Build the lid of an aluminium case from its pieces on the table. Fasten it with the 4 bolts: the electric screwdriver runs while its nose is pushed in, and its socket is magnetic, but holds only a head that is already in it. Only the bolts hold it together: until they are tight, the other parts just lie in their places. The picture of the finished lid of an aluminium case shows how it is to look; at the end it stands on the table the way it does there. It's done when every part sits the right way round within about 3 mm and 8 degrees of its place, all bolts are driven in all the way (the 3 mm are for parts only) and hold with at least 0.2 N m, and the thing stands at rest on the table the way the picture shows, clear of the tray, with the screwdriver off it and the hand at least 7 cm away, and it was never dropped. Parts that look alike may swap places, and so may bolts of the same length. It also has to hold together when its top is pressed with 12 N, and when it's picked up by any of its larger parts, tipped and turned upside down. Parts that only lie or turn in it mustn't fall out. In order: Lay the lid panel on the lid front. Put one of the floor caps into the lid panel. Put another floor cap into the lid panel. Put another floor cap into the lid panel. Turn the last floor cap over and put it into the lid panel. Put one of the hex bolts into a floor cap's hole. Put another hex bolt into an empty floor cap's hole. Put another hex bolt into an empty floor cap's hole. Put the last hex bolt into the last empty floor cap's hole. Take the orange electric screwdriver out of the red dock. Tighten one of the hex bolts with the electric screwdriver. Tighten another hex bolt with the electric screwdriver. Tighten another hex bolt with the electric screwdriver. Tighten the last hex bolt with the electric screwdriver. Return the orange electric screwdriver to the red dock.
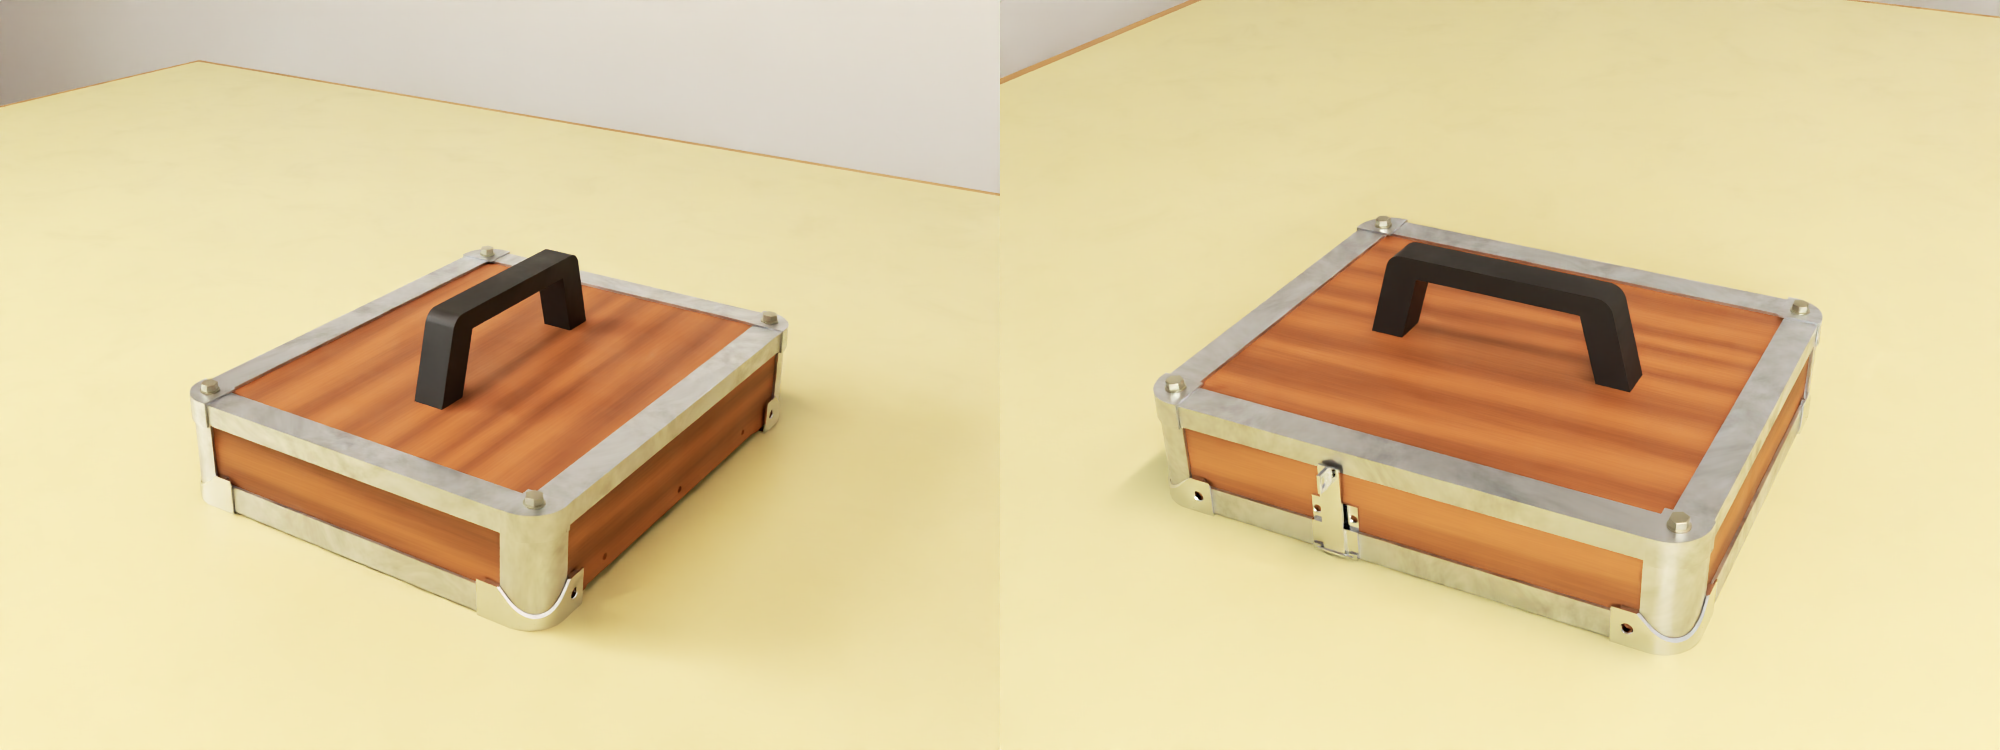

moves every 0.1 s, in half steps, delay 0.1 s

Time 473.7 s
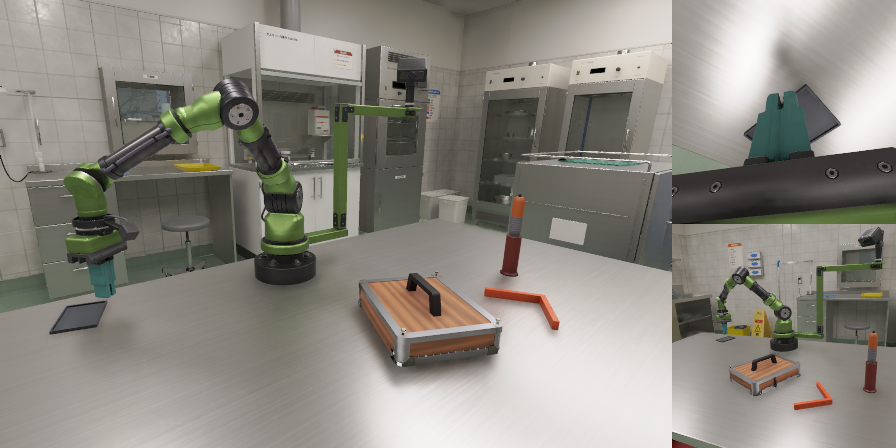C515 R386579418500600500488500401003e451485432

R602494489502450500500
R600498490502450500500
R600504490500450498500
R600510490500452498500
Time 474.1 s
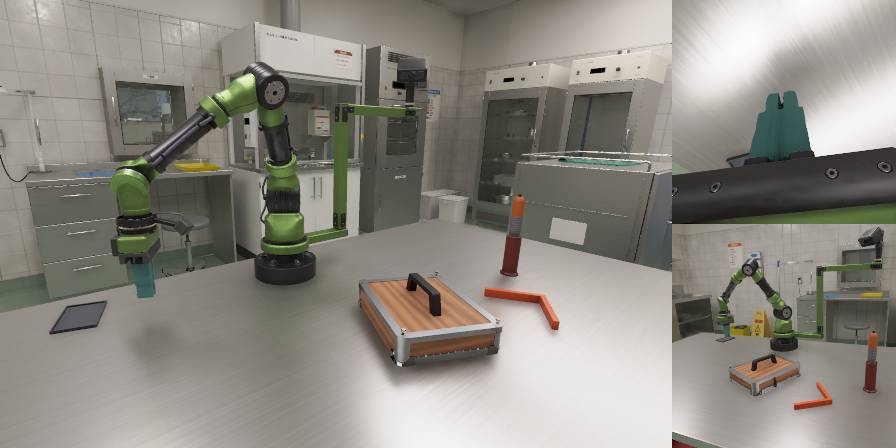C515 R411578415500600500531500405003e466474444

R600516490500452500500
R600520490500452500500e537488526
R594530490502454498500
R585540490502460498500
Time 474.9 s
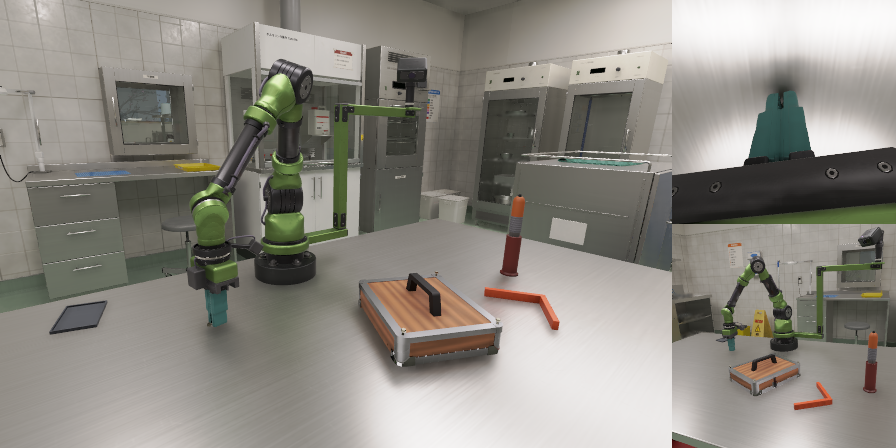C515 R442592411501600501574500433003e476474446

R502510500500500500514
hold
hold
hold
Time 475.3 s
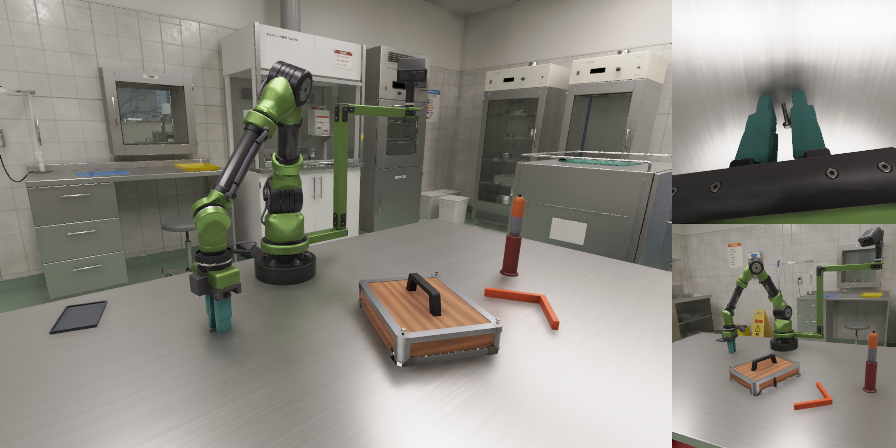C515 R443594411501600501574500433017e476474445

hold
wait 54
R500494500
R498488498504500497500
R497484496512500488500
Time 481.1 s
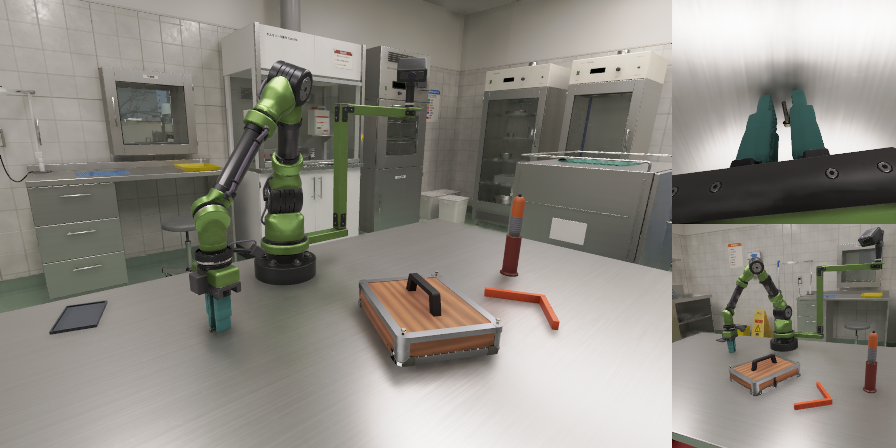C515 R442592411502600502574500433017e476474446

R495484495523502478500
R493488493533502468500
R492490491540502463500
R492492491542502461500
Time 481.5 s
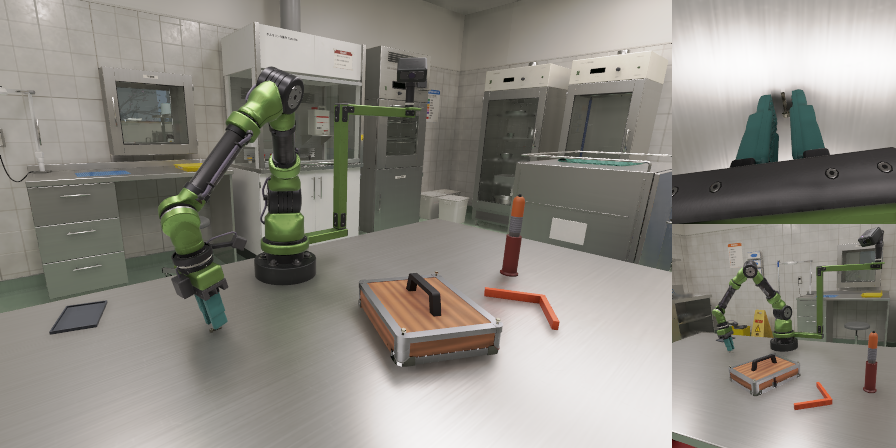C515 R441590410520596520574499432017e472478439

R493494493544502458500
R493494493544502458500
R495496493544504460500
R497498494540504463500
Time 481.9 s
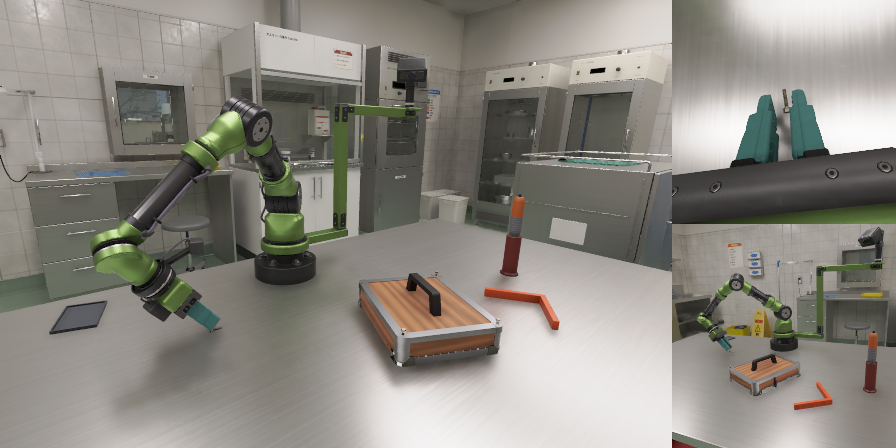C515 R439588408549570552572500431017e454498421

R497500496535502468500
R500500498526502475500
R502502500516502485500
R502502500507500493500
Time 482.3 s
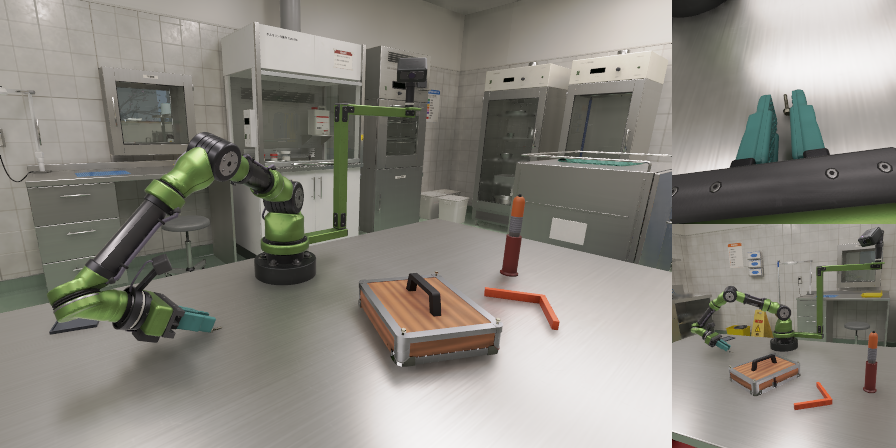C515 R439588408561548563572501430017e443511417

hold
hold
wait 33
R505504503502496500500
R507508507502494500500
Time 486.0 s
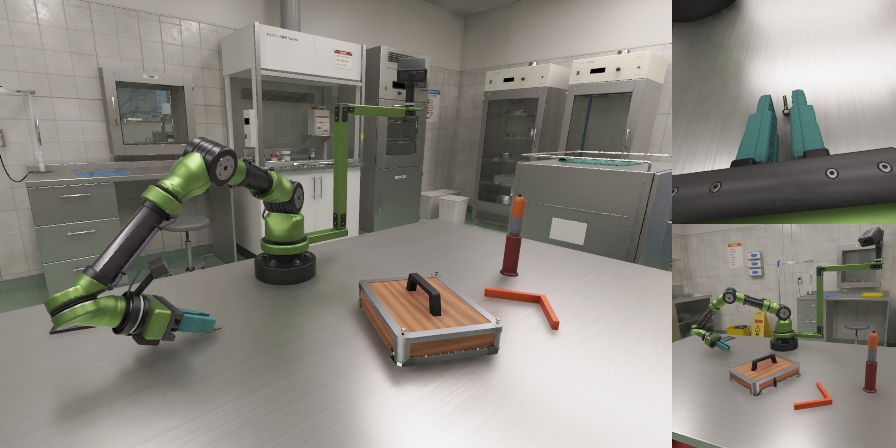C515 R439589408561547564572500431017e443512417

R508508509
R505508507500498500500
R505506505
R505504503500500500496
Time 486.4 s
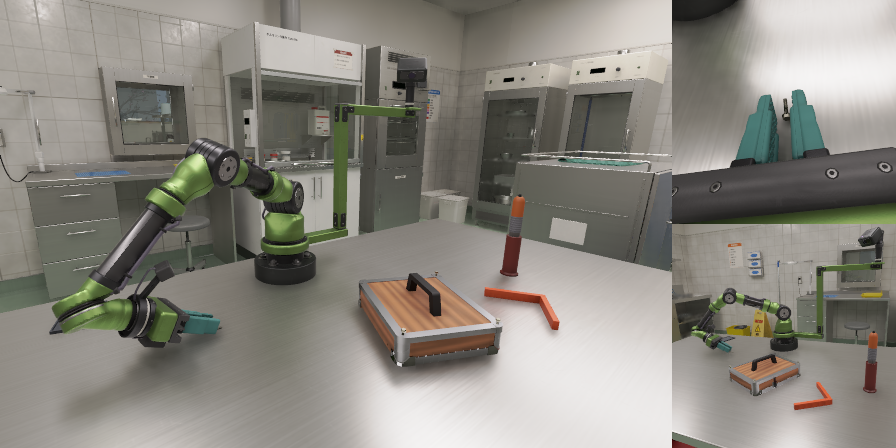C515 R441590409559546566574501433017e444512417

hold
R500500500
hold
hold
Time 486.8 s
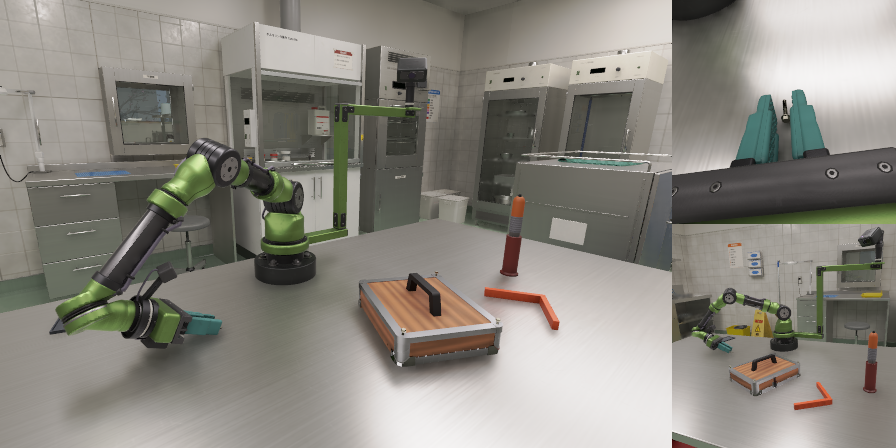C515 R441591410559546566574501433013e444512416

R500500500500500500497
hold
R500500500500500500497
hold
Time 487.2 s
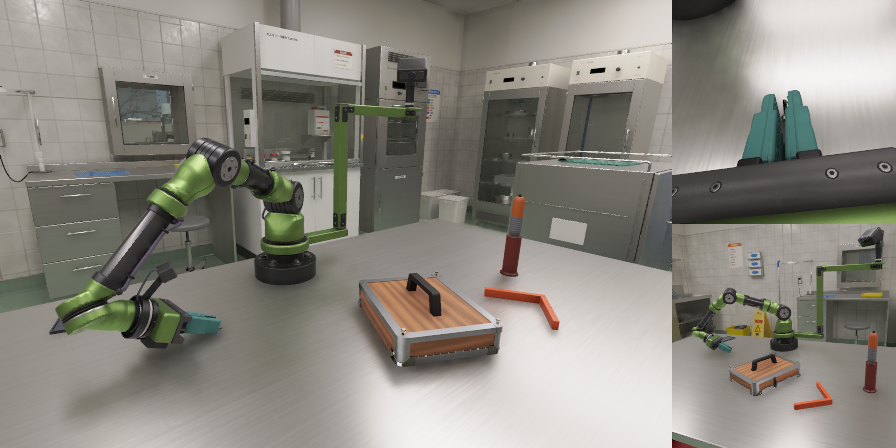C515 R441591410559546566574501433009e444512417

hold
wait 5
Re472492513
hold
hold
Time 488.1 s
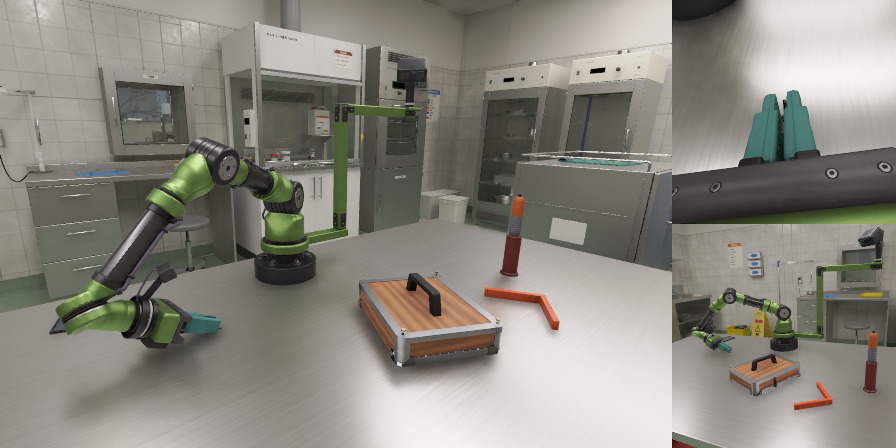C515 R441591410559546566574501433008e440511418

hold
hold
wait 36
R500494500
R500484500e508490501
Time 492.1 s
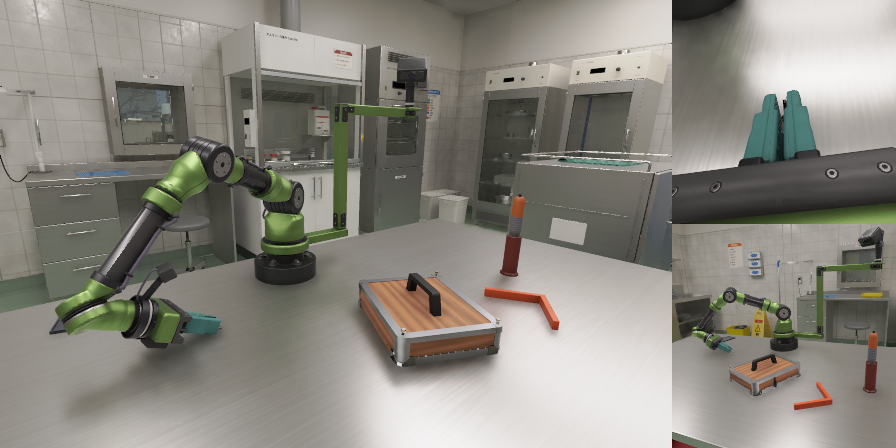C515 R441590410559546566574501433008e441510418

R504470501498500502500
R512458502497500507500
R533446503494502515500
R557440503492504528500
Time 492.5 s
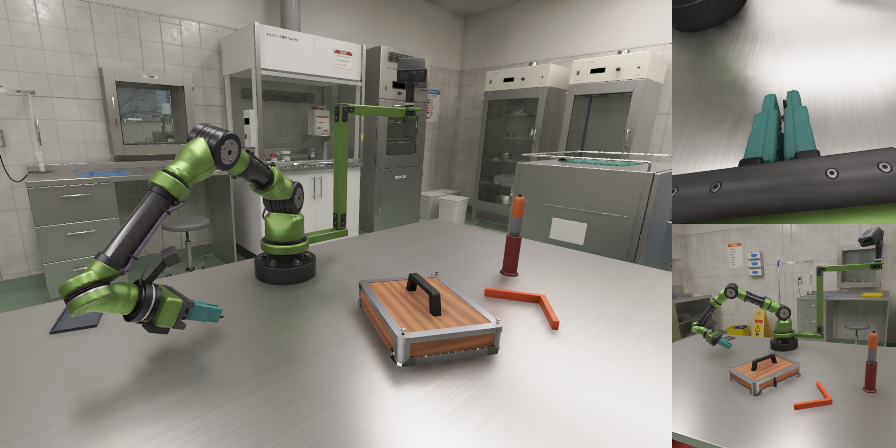C515 R445581410557552564573503432008e447501421

R574444506488508536500
R583452511485510541500
R585460514485510543500
R584468518483512543500
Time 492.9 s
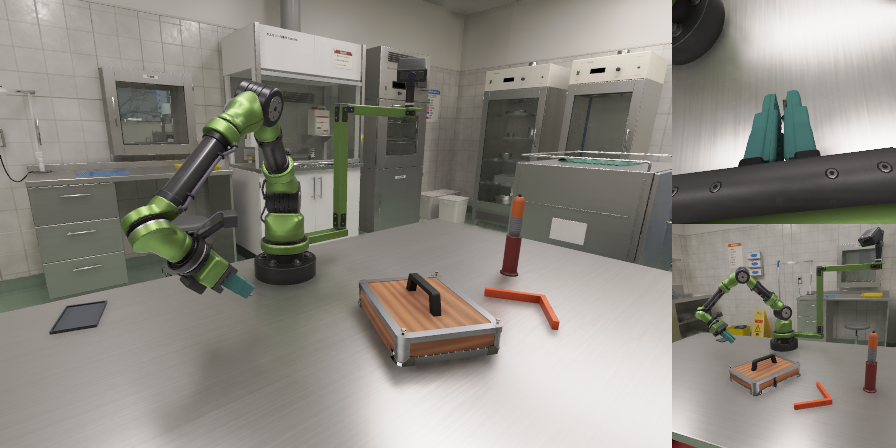C515 R460572412544571555567515427008e463485431

R581476523482514539500
R577480526482514537500
R573484526482514537500
R571486527482514536500
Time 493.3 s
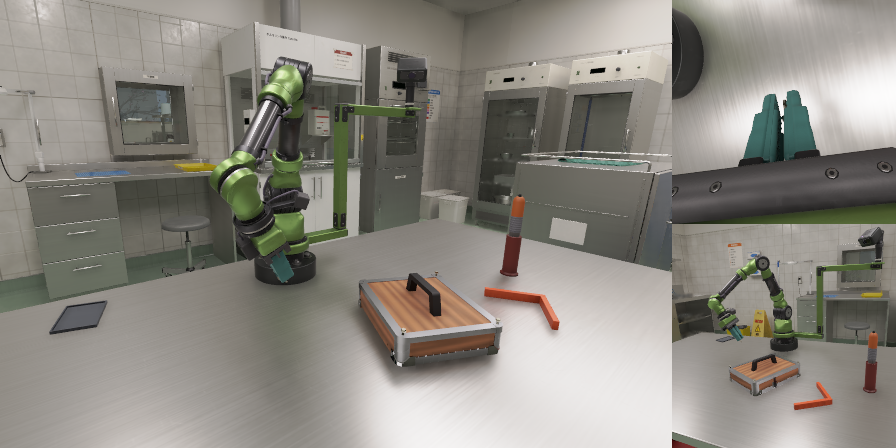C515 R479566418522590539551523417008e477468457

R572490531480514536500
R573494535480516536500
R575496538477518534500
R576498542475518535500
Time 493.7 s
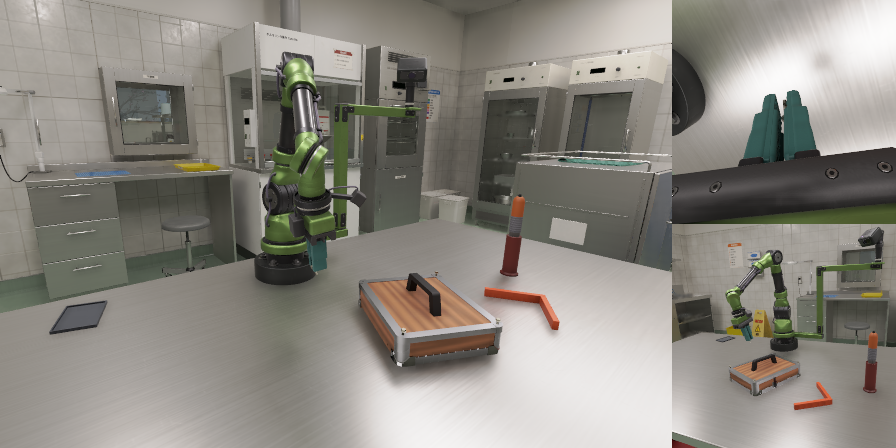C515 R495564425500598522535521409008e476464473

R577504548473518535500
R578512554471518535500
R574520553471518531500
R565530548472516527500
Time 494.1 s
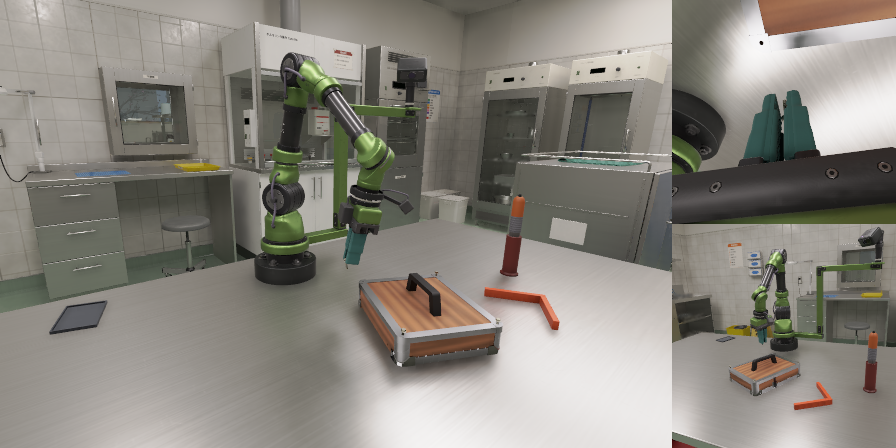C515 R512567436476597503520508402008e481464478

R544534535481512519500
R524534520489508510500
R510528509
R502520502
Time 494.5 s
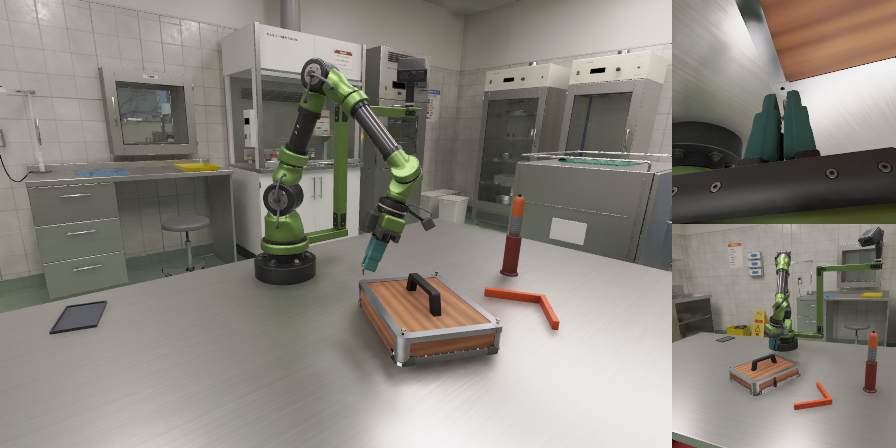C515 R518573442466594495514499401008e490466478

R498510498
R498504498
R500500500
hold
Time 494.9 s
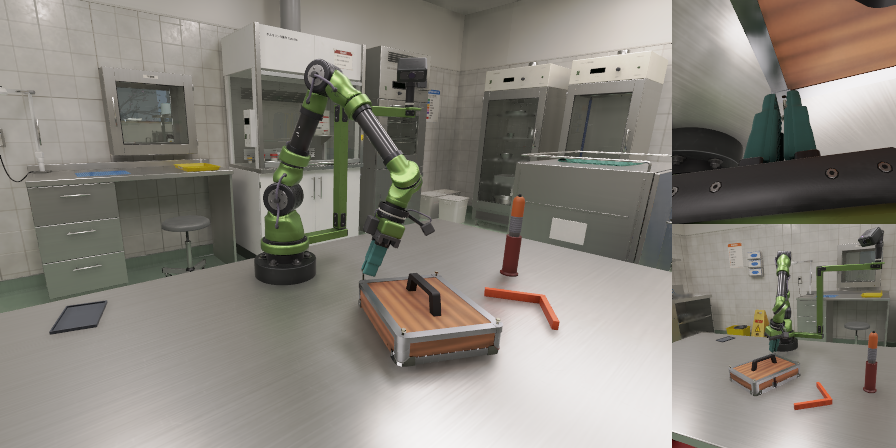C515 R518575442467594495514500401008e492467477

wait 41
R500502500498500500500
R500502500496500501500
R500504500
R500504500498500500500
